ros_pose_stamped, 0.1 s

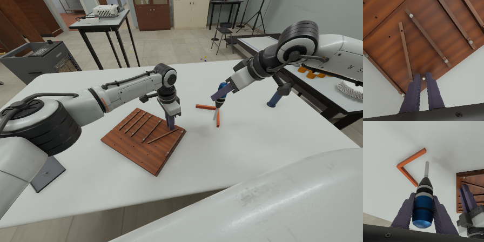R 461 -299 185, 51 18 -84, -33 94 0, 37. L 496 -99 30, 0 0 -100, 98 17 0, 14. Base. Head -20 50. Camera 143 -27 492, 60 -22 -77, -34 -94 0
right_pose: {position: {x: 0.4607, y: -0.2994, z: 0.1848}, orientation: {x: -0.160, y: 0.945, z: 0.048, w: 0.280}}
right_gripper: {position: 0.0373}
left_pose: {position: {x: 0.4959, y: -0.0986, z: 0.0298}, orientation: {x: -0.643, y: -0.766, z: 0.001, w: 0.003}}
left_gripper: {position: 0.0141}
base: {forward: 0.0000, left: 0.0000, turn_left: 0.000}
head: {pan: -0.348, tilt: 0.874}

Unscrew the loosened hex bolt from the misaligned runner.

right_pose: {position: {x: 0.4606, y: -0.2992, z: 0.1867}, orientation: {x: -0.160, y: 0.945, z: 0.047, w: 0.280}}
right_gripper: {position: 0.0274}
left_pose: {position: {x: 0.4963, y: -0.0977, z: 0.0308}, orientation: {x: -0.804, y: -0.595, z: 0.000, w: 0.003}}
base: {forward: 0.0000, left: 0.0001, turn_left: 0.000}
